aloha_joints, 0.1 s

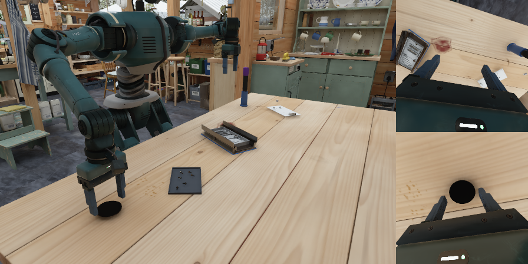R joints 85 69 -120 64 -75 58 -8, 431 -566 31, 0 0 -100, 0 -100 0, 75. L joints 106 75 -97 131 -81 94 -124, 330 288 253, 0 0 -100, 0 100 0, 98. Torso joints 397. Base. Camera 933 -906 436, -52 78 -36, 83 55 0
[1.849, 1.317, -1.685, 2.285, -1.416, 1.642, -2.168, 0.89, 1.489, 1.197, -2.096, 1.125, -1.313, 1.020, -0.135, 0.68, 0.397, 0.000, 0.000, 0.000]

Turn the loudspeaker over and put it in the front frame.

[1.849, 1.317, -1.685, 2.285, -1.416, 1.642, -2.168, 0.89, 1.461, 1.183, -2.093, 1.105, -1.300, 0.998, -0.143, 0.68, 0.397, 0.000, 0.000, 0.000]
